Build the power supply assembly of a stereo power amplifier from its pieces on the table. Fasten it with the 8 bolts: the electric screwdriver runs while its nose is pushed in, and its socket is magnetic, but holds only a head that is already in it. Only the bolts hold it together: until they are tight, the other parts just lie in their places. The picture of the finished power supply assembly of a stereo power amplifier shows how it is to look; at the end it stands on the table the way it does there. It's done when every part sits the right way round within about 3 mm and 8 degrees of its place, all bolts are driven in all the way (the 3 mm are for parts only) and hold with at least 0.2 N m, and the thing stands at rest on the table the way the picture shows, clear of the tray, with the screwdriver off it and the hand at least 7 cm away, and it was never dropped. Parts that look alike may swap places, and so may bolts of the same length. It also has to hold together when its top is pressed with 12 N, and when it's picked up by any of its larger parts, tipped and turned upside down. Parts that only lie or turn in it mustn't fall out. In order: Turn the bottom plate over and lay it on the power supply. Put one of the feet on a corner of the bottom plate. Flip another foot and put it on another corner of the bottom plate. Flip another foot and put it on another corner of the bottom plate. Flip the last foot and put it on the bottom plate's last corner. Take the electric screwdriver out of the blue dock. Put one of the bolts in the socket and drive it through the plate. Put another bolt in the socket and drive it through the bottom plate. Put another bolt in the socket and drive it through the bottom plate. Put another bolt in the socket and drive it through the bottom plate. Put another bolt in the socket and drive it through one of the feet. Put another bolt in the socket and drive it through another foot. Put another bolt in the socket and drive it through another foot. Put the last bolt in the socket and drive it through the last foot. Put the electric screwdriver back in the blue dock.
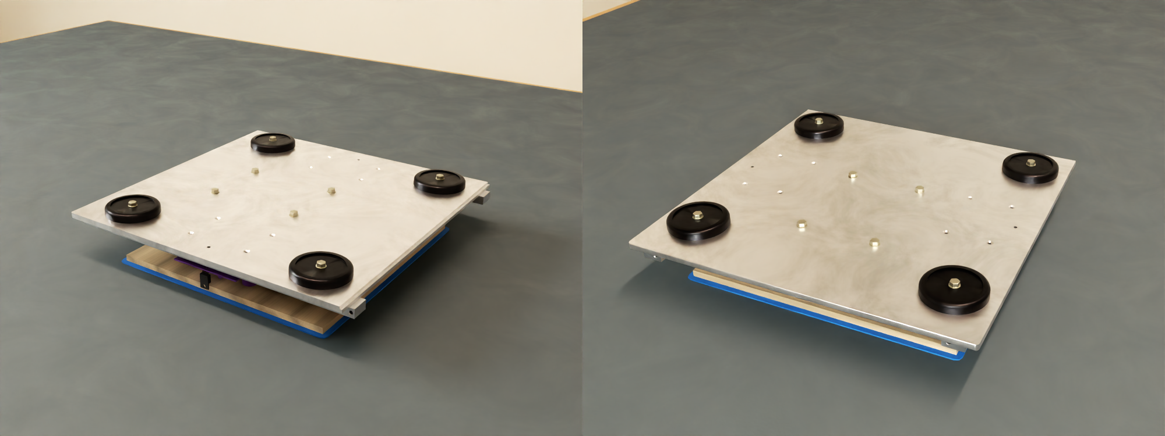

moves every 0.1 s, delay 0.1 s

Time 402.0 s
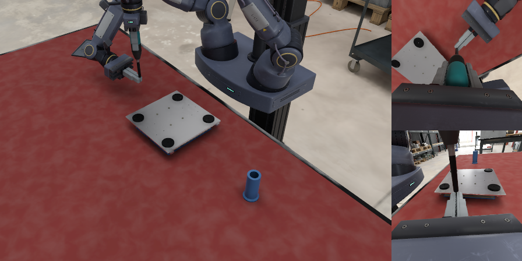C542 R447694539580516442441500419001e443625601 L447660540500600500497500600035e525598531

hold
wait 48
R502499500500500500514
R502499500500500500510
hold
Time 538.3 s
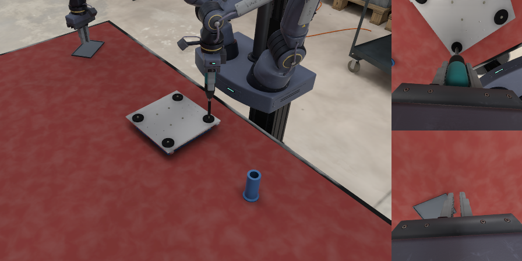C542 R384690601500600500447500415012e458604604 L510672499500600500496500600035e580582516

hold
L501500501
hold
L499500501
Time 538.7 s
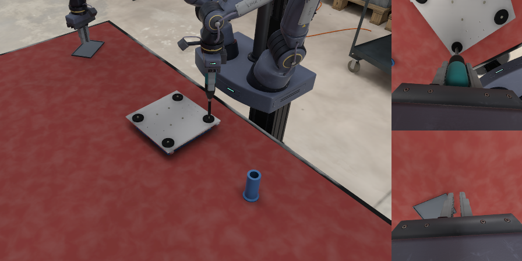C542 R384690601500600500447500415012e458604604 L510672499500600500495500600035e580582516

L499500500
L500499500500500501500
L501499499
L501500499
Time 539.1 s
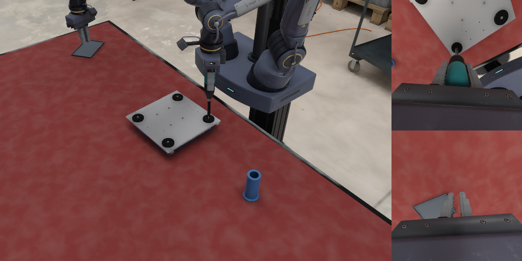C542 R384690601500600500447500415012e458604604 L509672499500600500496500600035e580583516

hold
hold
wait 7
L501500501
L502502501
